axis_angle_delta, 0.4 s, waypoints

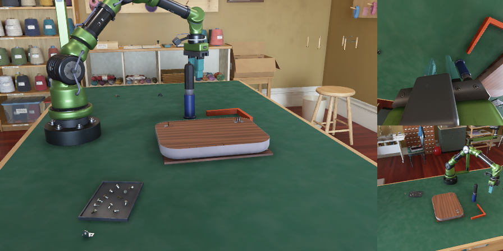R 447 261 139, 0 -1 -100, 55 -83 0, 28. Camera 200 -1078 375, 15 94 -32, 99 -16 -1

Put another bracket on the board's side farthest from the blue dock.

position: -5.2 13.5 -1.4; rotation: 0.03 -0.01 1.00 9.0
